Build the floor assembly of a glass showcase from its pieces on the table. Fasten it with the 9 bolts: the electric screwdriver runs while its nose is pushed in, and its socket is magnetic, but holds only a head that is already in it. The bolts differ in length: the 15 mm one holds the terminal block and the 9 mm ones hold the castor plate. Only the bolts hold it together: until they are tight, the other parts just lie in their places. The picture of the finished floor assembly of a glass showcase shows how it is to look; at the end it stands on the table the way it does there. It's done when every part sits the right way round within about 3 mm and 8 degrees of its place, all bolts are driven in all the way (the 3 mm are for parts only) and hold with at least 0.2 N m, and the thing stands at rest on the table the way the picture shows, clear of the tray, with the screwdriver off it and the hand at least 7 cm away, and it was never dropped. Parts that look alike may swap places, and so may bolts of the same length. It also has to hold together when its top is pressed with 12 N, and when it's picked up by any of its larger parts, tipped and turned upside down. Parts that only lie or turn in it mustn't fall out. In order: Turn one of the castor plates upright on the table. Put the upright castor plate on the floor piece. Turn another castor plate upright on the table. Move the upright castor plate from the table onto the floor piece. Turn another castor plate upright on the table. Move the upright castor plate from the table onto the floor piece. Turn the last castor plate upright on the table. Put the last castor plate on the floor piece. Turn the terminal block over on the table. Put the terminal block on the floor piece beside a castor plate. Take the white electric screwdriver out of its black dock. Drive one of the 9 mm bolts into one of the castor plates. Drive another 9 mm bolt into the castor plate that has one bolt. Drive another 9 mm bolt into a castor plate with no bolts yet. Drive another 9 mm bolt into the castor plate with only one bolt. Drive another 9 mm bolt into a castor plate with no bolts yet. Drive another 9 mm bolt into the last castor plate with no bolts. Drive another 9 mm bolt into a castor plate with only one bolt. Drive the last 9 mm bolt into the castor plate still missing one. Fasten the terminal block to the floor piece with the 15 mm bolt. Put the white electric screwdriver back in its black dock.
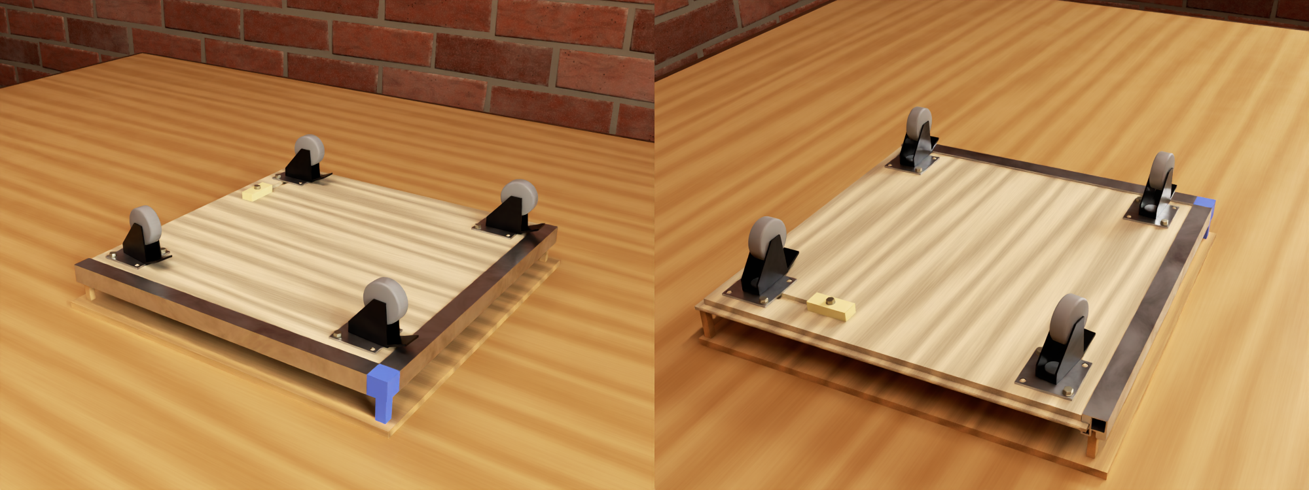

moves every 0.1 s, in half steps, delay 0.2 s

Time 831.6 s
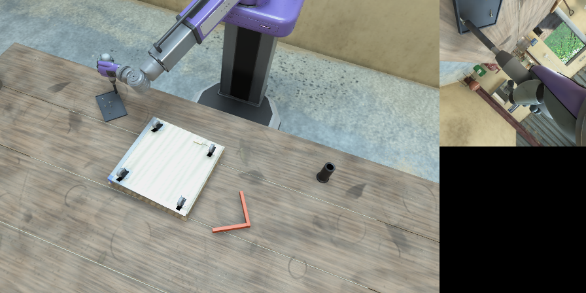C558 R402737500475504597405519475000t535565602i519532574m506529574r492526569l480527570e457717475

hold
hold
hold
hold
hold
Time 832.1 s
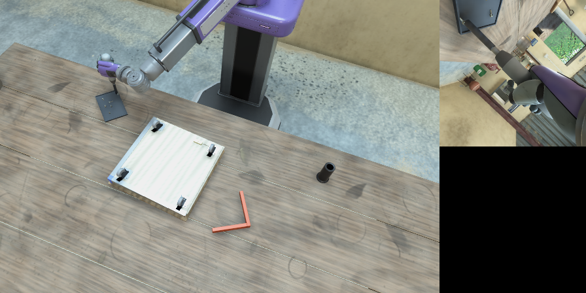C558 R402737500475504597405519475000t535565602i519532574m506529574r492526569l480527570e457717475

hold
Rl503500480
Rt499503499
hold
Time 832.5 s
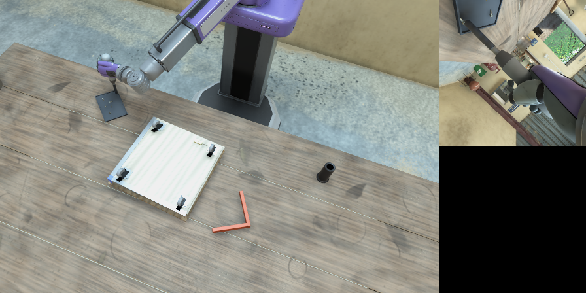C558 R402737500475504597405519475000t535565602i519532574m506529574r492526569l480527570e457717475

hold
hold
hold
hold
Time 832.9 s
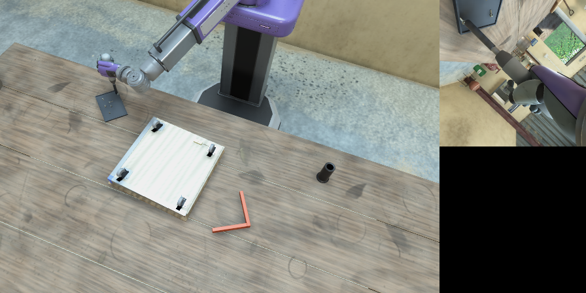C558 R402737500475504597405519475000t535565602i519532575m506529574r492526569l481527570e457717475

Rr499502484l502499480
Rt499502498
R502496500
R502492500
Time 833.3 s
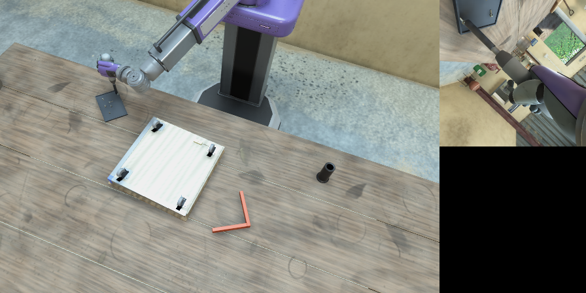C558 R402737500475504597405519475000t535565602i519532575m506529574r492526569l480527570e457717475

hold
R502492502
R506492504
R506492504
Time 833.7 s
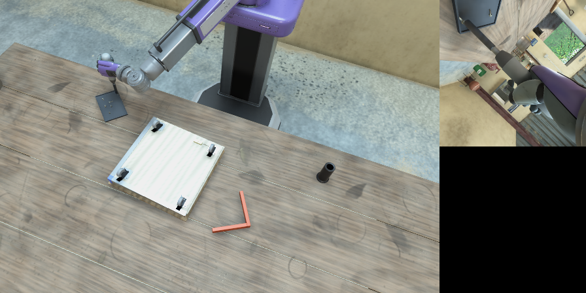C558 R402736500475504597405519475000t535566601i519532574m506529574r491526569l480527570e457716475

hold
R502496502
Rl503500480
hold
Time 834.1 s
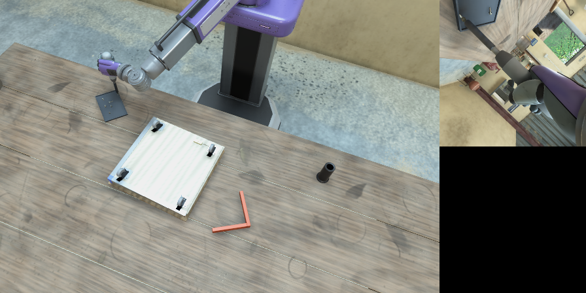C558 R403735500475504597405519475000t535565602i519532574m506529574r492526569l481527570e458715476

Rr500503484
hold
hold
hold
hold
Rt498502500
hold
Rl502499480
Rt499502499
hold
hold
hold
hold
Rt499502498
hold
hold
hold
Rr499502484
Rl503500480
hold
hold
hold
hold
hold
Rl502499480
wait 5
Rr500503484
hold
Rt498502500
R500502502l503500480
R500506502
R502506502
R502504500
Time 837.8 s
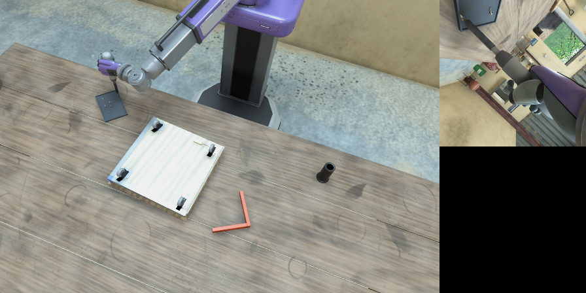C558 R403736500475504597405519475000t535565602i519532574m506529574r492526569l481527570e458716476

R500502500
Rt499502498
hold
Rl502499480
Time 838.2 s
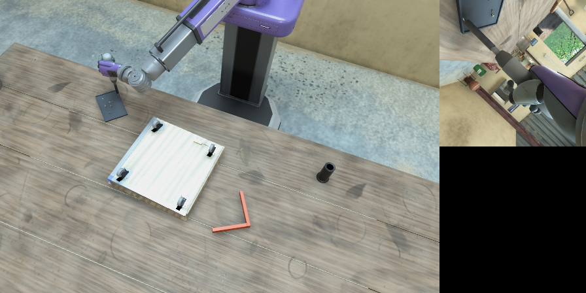C558 R403737500475504597405519475000t535565602i519532574m506529574r492526569l481527570e458717475

Rt499502499
hold
hold
hold
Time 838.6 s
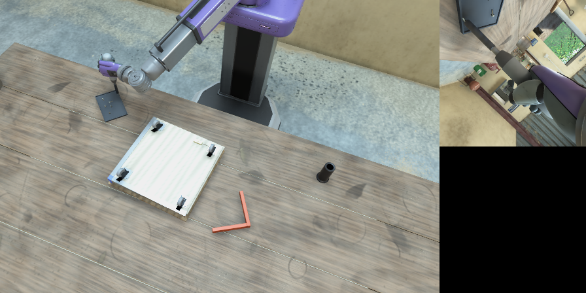C558 R403737500475504597405519475000t535565602i519532574m506529574r492526569l480527570e458717476

hold
hold
hold
Rr499502484
hold
Rl503500480
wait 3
